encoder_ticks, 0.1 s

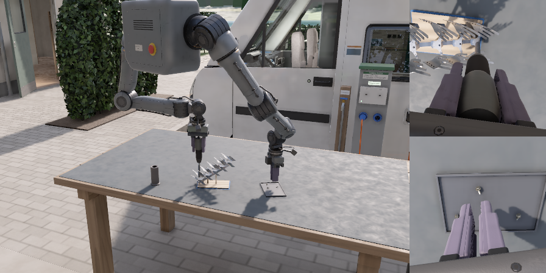R joints 26 23 -45 53 -52 -44 -72, 441 -249 53, -1 0 -100, -49 -87 1, 11. L joints -10 17 -58 111 24 -91 74, 207 32 186, 0 0 -100, -61 79 0, 37. Torso joints 665. Base. Camera -932 -1284 820, 63 71 -31, 74 -67 -1
2340,2312,1538,2648,1460,1548,1233,11,1935,2244,1385,3311,2323,1009,2885,37,665,0,0,2048

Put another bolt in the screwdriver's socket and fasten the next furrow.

2347,2318,1495,2635,1486,1584,1154,11,1936,2245,1384,3313,2324,1007,2886,0,665,0,0,2048
